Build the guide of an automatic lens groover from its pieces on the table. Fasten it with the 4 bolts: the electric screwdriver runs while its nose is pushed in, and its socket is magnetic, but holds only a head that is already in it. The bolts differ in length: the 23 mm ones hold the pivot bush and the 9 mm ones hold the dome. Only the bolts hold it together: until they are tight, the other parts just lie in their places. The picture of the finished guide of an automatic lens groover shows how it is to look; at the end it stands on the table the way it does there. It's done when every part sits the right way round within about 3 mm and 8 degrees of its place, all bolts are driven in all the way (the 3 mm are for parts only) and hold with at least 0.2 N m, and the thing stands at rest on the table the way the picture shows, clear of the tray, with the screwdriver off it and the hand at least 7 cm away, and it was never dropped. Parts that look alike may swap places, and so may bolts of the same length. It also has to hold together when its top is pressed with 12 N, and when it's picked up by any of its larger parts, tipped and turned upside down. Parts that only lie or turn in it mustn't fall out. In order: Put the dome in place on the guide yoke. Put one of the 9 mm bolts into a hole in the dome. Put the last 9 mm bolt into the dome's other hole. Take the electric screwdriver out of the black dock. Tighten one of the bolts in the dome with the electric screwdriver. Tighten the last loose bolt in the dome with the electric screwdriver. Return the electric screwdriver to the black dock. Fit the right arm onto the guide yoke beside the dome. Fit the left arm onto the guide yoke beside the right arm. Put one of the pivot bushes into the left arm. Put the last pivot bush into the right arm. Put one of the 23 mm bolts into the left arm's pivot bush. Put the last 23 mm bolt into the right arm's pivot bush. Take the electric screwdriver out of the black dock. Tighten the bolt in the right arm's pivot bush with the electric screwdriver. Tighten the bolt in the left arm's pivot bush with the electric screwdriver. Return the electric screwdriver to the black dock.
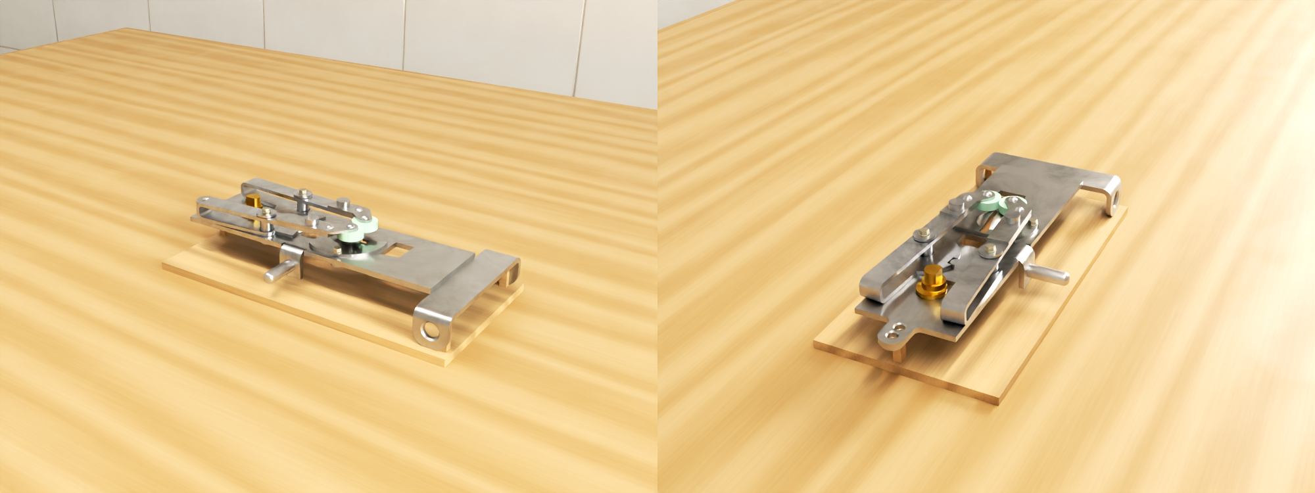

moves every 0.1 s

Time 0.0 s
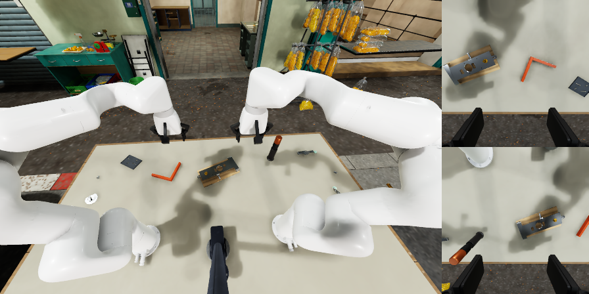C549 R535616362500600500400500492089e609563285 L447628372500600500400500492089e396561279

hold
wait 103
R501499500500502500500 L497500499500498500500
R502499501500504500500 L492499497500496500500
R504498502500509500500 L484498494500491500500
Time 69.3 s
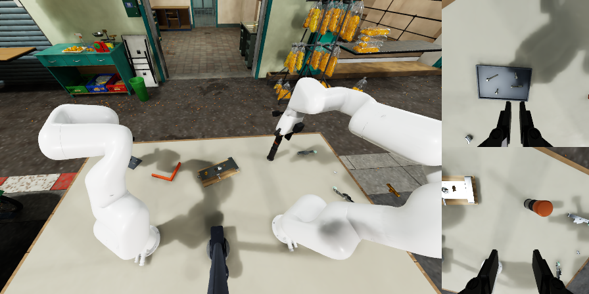C549 R581630376500600500590500544052e606564272 L360682382500600500593500464013e425569317

hold
hold
hold
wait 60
L500500500502500499500
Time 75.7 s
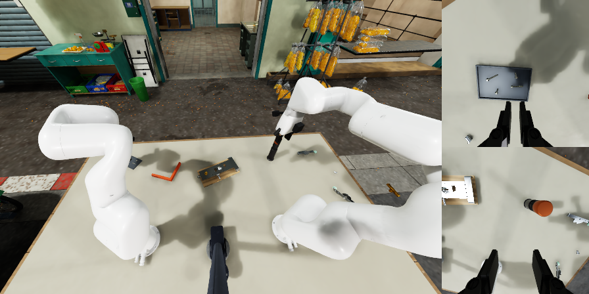C549 R581630376500600500590500544052e606564272 L360682382500600500593500464013e425569317

L499500500504501498500
L497500500507502496500
L496500502510503493500
L494500502514504489500
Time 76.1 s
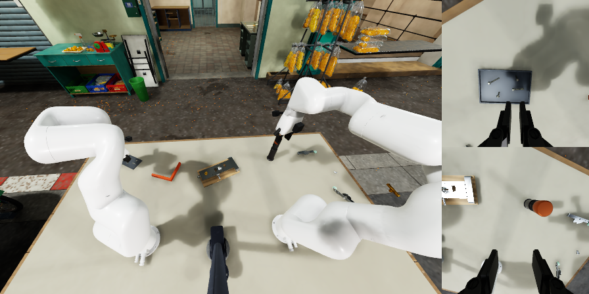C549 R581630376500600500590500544052e606564272 L359682383507599511592497461013e421567314

L493500502518506487500
L491499502522506486500
L491499502524506486500e477502500
L491499503526506485500
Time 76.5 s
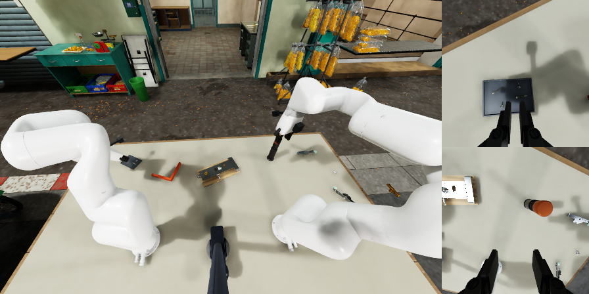C549 R581630376500600500590500544052e606564272 L356682383528588538587493451013e412567313

L490499503527506486500
L490500503526505487500
L491502503524504488500
L492506503521504489500
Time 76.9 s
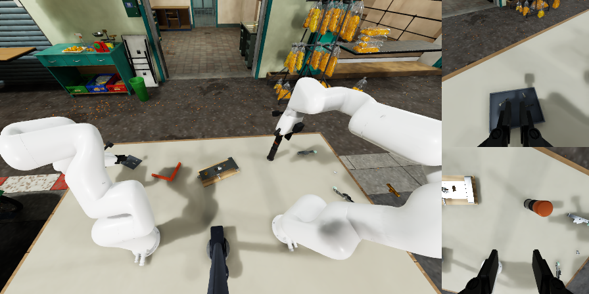C549 R581630376500600500590500544052e606564272 L352683385545564562583497444013e401571317

L493509501518503492500
L496512501513502494500
L497514500508501496500
L499512501
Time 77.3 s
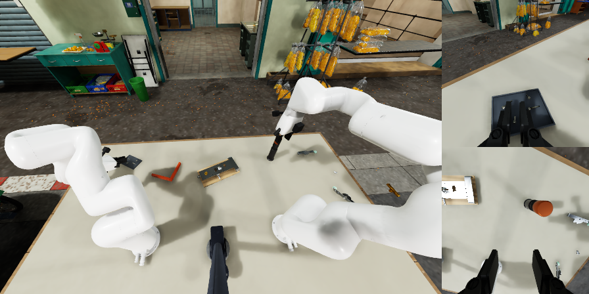C549 R581630376500600500590500544052e606564272 L350687385551551570581500441013e391579322

L499510500
L500505500
hold
hold
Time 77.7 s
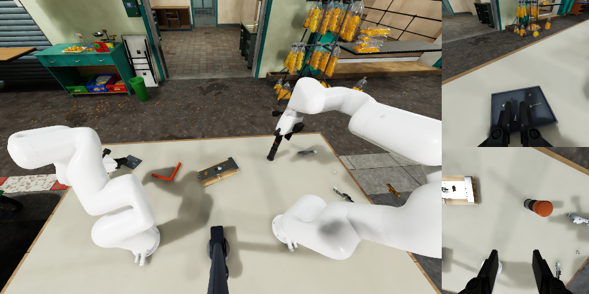C549 R581630376500600500590500544052e606564272 L350689385551550570581500441013e390581323

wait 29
L500501500
L500502500
L500505500500499500500
L500507501
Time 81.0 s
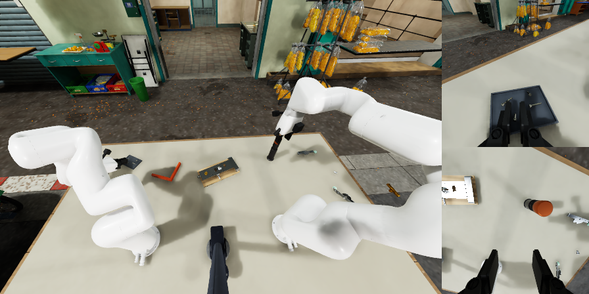C549 R581630376500600500590500544052e606564272 L350690385551550570581500441013e389581324

L500509500
L500508500
L499506499
L500504500
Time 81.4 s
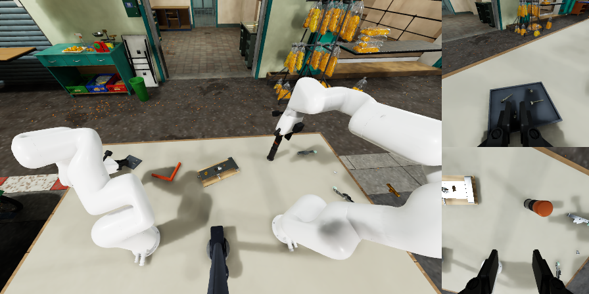C549 R581630376500600500590500544052e606564272 L350694385550550570581500442013e388583325

hold
L500502501
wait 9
L501501500
L501501500500500500494
hold
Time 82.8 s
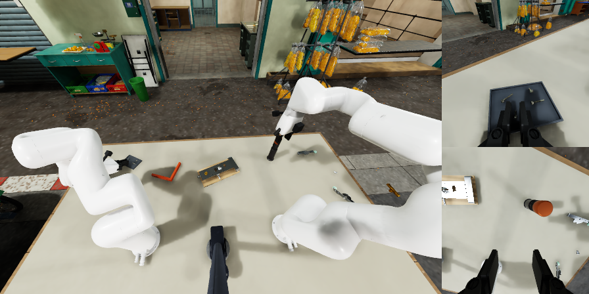C549 R581630376500600500590500544052e606564272 L350694385550550570581500442013e388583325

hold
hold
L500499499
L500499499500500500497
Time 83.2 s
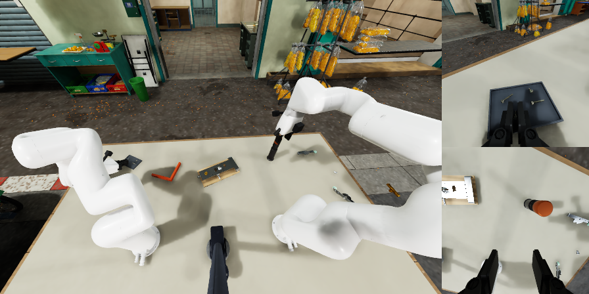C549 R581630376500600500590500544052e606564272 L350694385550550570581500442007e388583325

L500499500
L500496501
L500492500
L500490500
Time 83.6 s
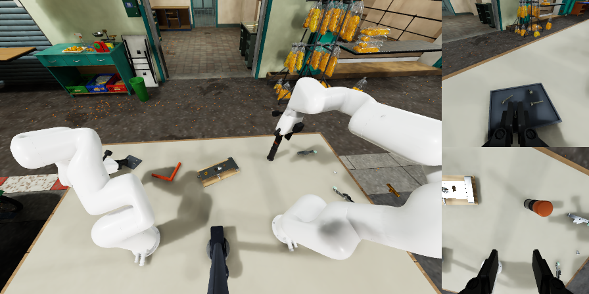C549 R581630376500600500590500544052e606564272 L350692385550550571581500442006e389582324

L500493499
L501496500
hold
hold
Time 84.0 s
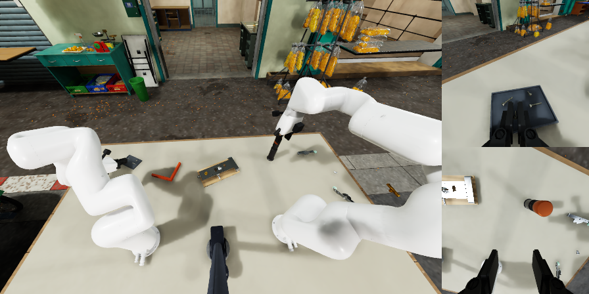C549 R581630376500600500590500544052e606564272 L350690385550550571581500442006e389581323

hold
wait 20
L500499500
L501495500499500499500
L505491500498500498500
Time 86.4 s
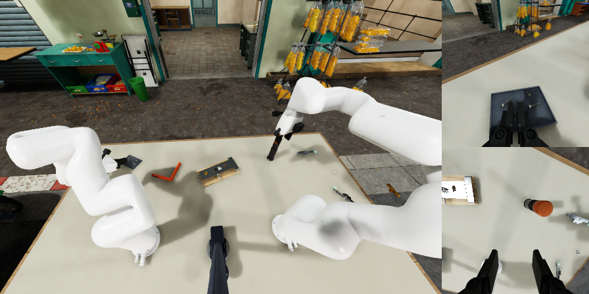C549 R581630376500600500590500544052e606564272 L351689385551550570581499442006e389580323

L511486500495501496500
L520484499491502494500e515489495
L528480500487503491500
L539480499482504489500
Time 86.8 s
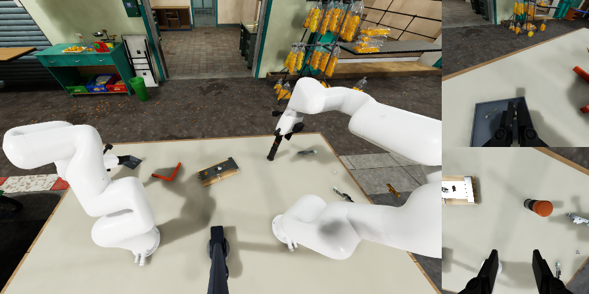C549 R581630376500600500590500544052e606564272 L358683385556553563579486441006e395576320

L546481498478505488500
L551484498475505489500
L555487498473504490500
L557488499473504493500
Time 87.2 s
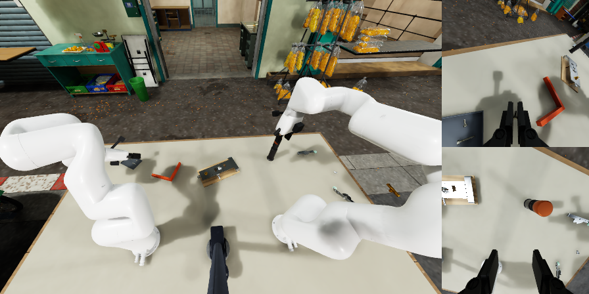C549 R581630376500600500590500544052e606564272 L378676384568561540572455447006e404569315

L558491498472503496500
L560493497472502498500
L559494496473501501500
L558495497474501503500
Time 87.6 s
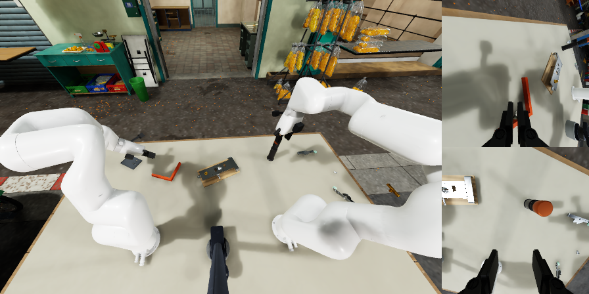C549 R581630376500600500590500544052e606564272 L405672383571570510569434470006e412565310

L558495499476500506500
L556498499477499508500
L555498499479498510500e519499497
L558500499479497512500
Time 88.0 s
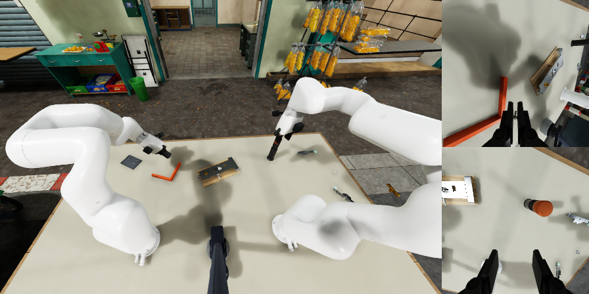C549 R581630376500600500590500544052e606564272 L429671382562577487577437493006e419564307

L555500499482496513500
L555500499484496515500
L555501498486495516500
L556501499488494517500
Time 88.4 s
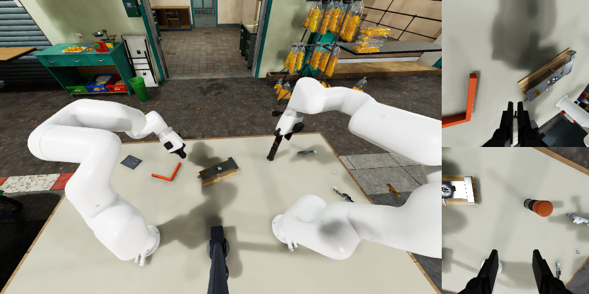C549 R581630376500600500590500544052e606564272 L448672382549584474587452509006e427564307

L555503499490493517500
L557503500492493517500
L555505499494493517500
L555505500497492517500
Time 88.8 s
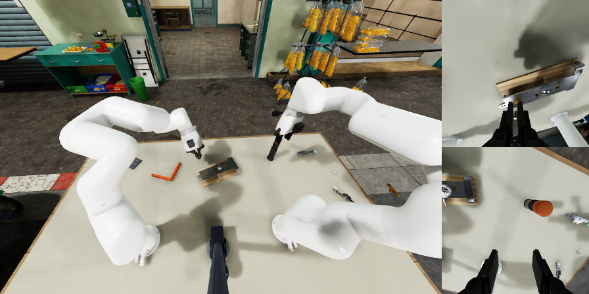C549 R581630376500600500590500544052e606564272 L471673382530590468594476523006e436567309

L554507499499491517500e530511502
L551509499501491515500
L543512499502493513500
L532514501502494510500
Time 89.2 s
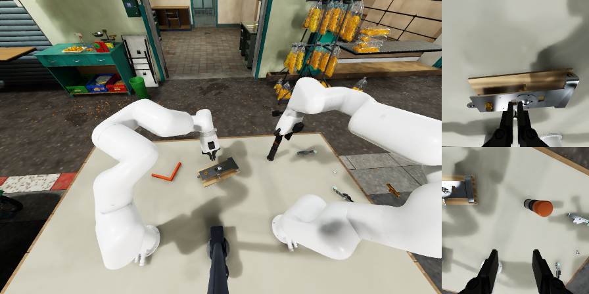C549 R581630376500600500590500544052e606564272 L492677382514594470594497534006e448572310

L525516500502495507500
L516516501502497504500
L507515501
L502512501500499500500
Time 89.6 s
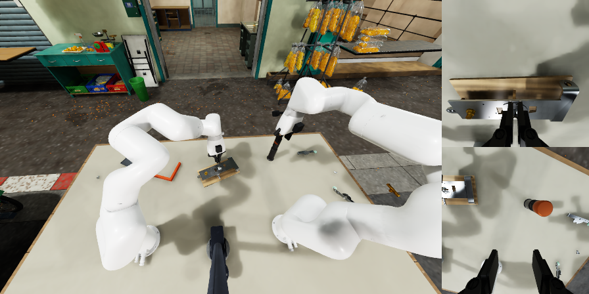C549 R581630376500600500590500544052e606564272 L499684382508596472592503539006e453577312

L501508500
L500504500
L501501500
hold
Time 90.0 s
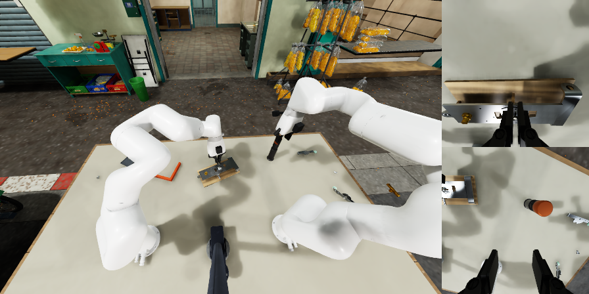C549 R581630376500600500590500544052e606564272 L500685382509596472592503539006e454577313

hold
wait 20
L500501500501500501500
L500502501501500502500
L501503500
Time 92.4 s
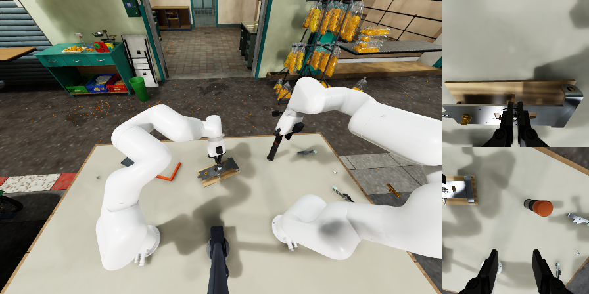C549 R581630376500600500590500544052e606564272 L500686382507596473592504539006e454577313

L500503500
L500502500
hold
hold
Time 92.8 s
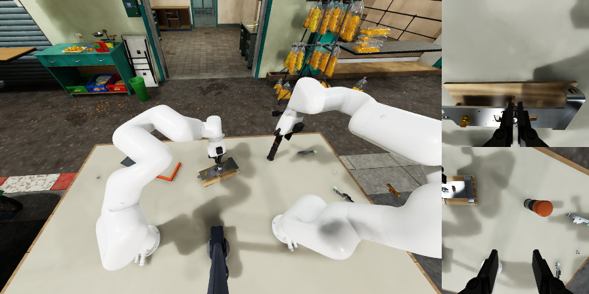C549 R581630376500600500590500544052e606564272 L499687382507596473592504539006e455578313

hold
hold
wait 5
L500501500
L500502500
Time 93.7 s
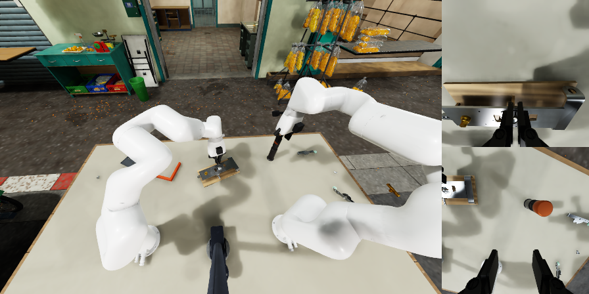C549 R581630376500600500590500544052e606564272 L500687382507596473592504539006e455578313

hold
L500501500
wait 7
L500500500500500500507
hold
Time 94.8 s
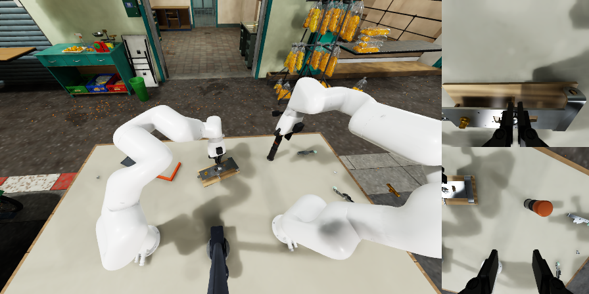C549 R581630376500600500590500544052e606564272 L500687382507596473592504539006e455578313

hold
hold
hold
hold
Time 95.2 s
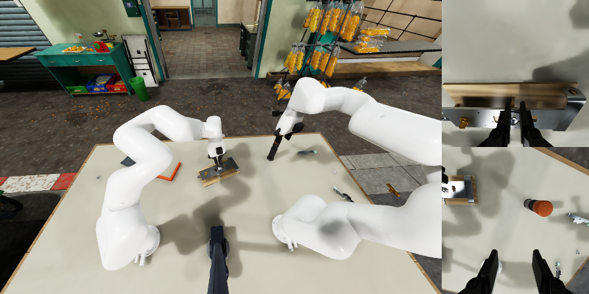C549 R581630376500600500590500544052e606564272 L500687382507596473592504539013e455578313

hold
hold
hold
hold
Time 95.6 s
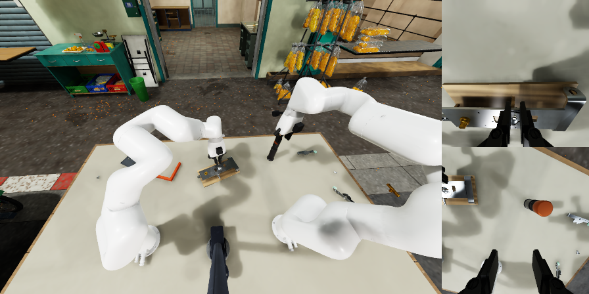C549 R581630376500600500590500544052e606564272 L500687382507596473592504539013e455578313

hold
hold
hold
hold
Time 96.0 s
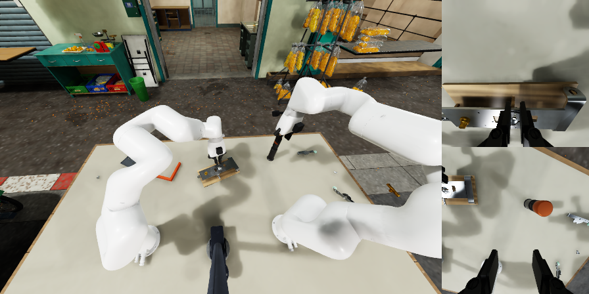C549 R581630376500600500590500544052e606564272 L500687382507596473592504539013e455578313

hold
hold
hold
hold
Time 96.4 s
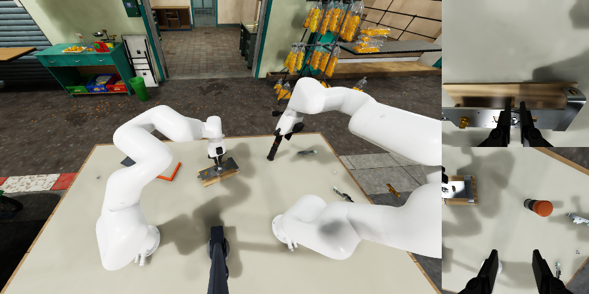C549 R581630376500600500590500544052e606564272 L500687382507596473592504539013e455578313

hold
hold
hold
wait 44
L500497500
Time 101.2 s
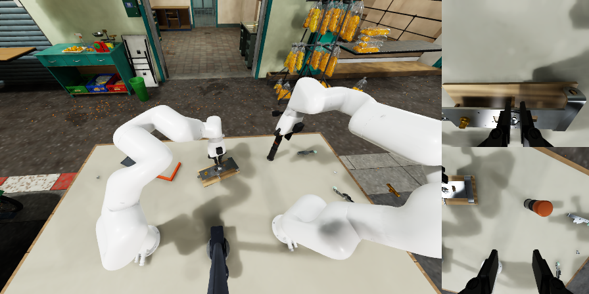C549 R581630376500600500590500544052e606564272 L500687382507596473592504539013e455578313

L500492501
L495485502500501498500
L487480502499502495500
L475480502499504490500
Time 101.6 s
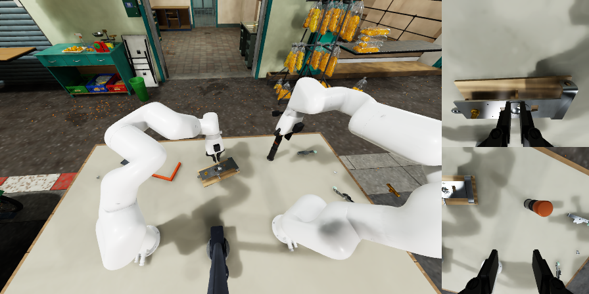C549 R581630376500600500590500544052e606564272 L496681383511595472593500538013e452575312

L465483501499506485500
L454487501501506481500
L447490502503506479500
L444493502506506478500e469486491
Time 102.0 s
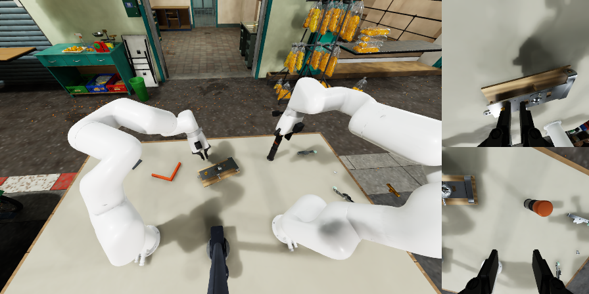C549 R581630376500600500590500544052e606564272 L477676383534590473592474528013e438568309

L446495503509506479500
L446496503513504480500
L444498504516503481500
L445498504518502483500
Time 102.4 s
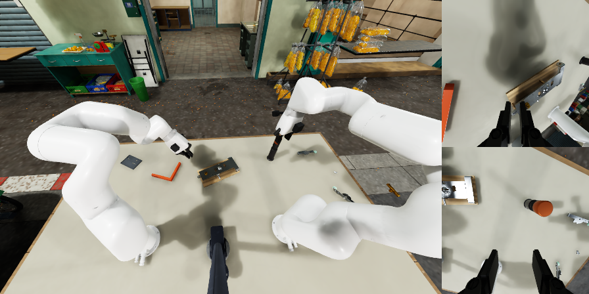C549 R581630376500600500590500544052e606564272 L454674385557581488582445515013e427564305

L446499504520501486500
L445498505523499489500
L443499505525498491500
L442500504526497494500
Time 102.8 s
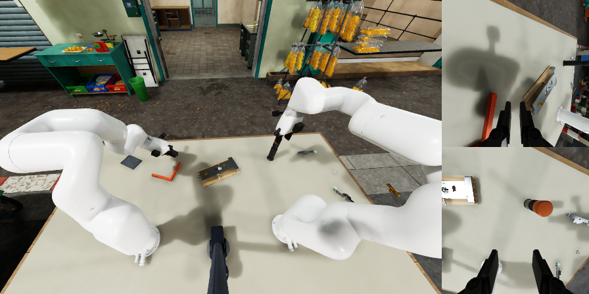C549 R581630376500600500590500544052e606564272 L431674386568572514573432495013e419562302

L441501503527496498500
L443501503527495502500
L443502503526494505500
L442503504526492508500
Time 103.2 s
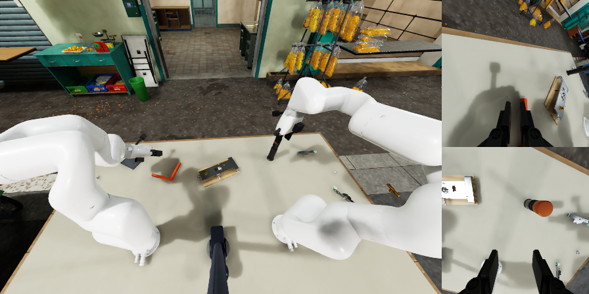C549 R581630376500600500590500544052e606564272 L410674387565564541575438477013e414561300

L443504504525491511500
L447506503523491514500
L445508503521490517500
L448510503518490519500e498505514
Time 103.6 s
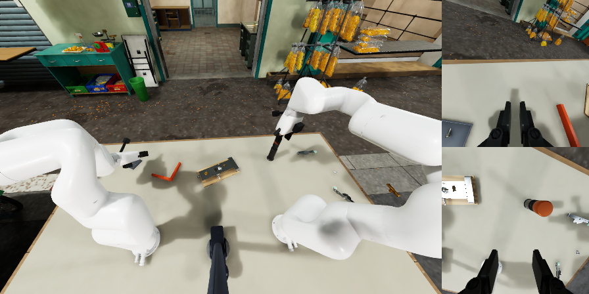C549 R581630376500600500590500544052e606564272 L384677389543555571590467471013e411562302

L448511505515489521500
L454514504512490520500
L461517503510491517500
L475519501506494512500
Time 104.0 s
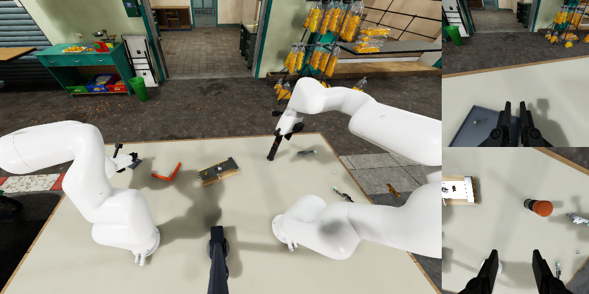C549 R581630376500600500590500544052e606564272 L366683390519551584598495481013e410566310

L485520501503496507500
L495516501502498503500
L499512500
L500506501
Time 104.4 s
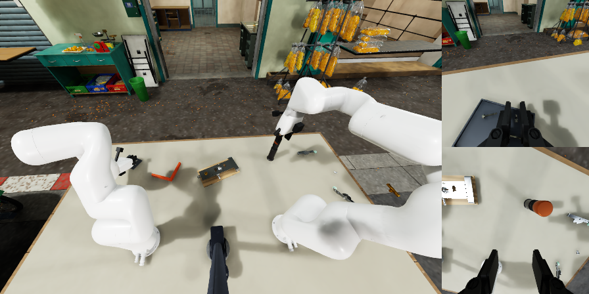C549 R581630376500600500590500544052e606564272 L363689390515550586599500483013e408570318

hold
hold
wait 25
L500502499
L500505499
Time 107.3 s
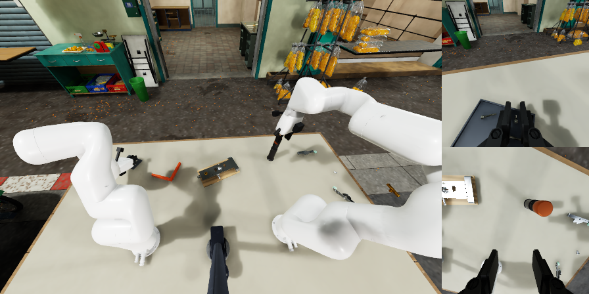C549 R581630376500600500590500544052e606564272 L364689390515549586599500483013e408571318

L500508499
L501509500
L500509500499500500500
L500507500
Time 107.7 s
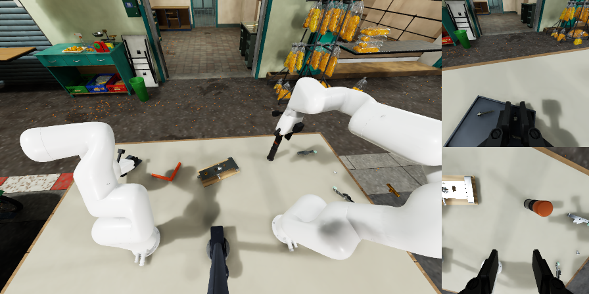C549 R581630376500600500590500544052e606564272 L364693390515550585599500483013e408573321

hold
L501502499
hold
hold
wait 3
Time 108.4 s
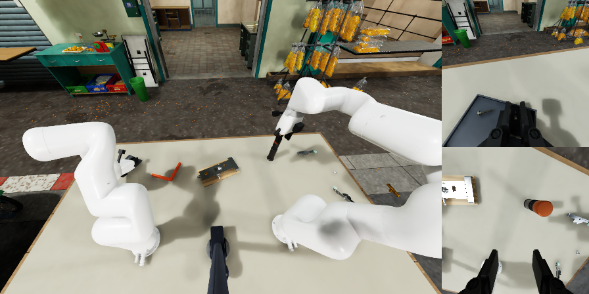C549 R581630376500600500590500544052e606564272 L364694390515550585599500483014e408573322

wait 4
L501501499500500500493
hold
hold
hold
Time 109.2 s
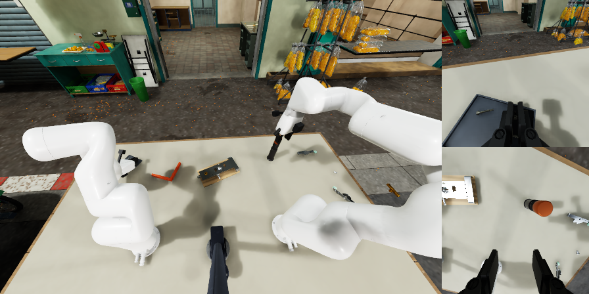C549 R581630376500600500590500544052e606564272 L364694390515550585599500483007e408573322

hold
L499500500500500500497
hold
L500496500
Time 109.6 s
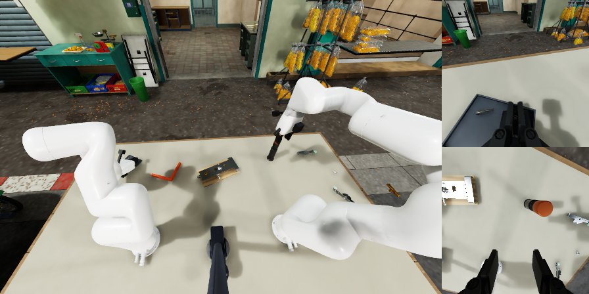C549 R581630376500600500590500544052e606564272 L364694390515550585599500483006e408573322

L500492500
L500490501
L500492501
L500494501
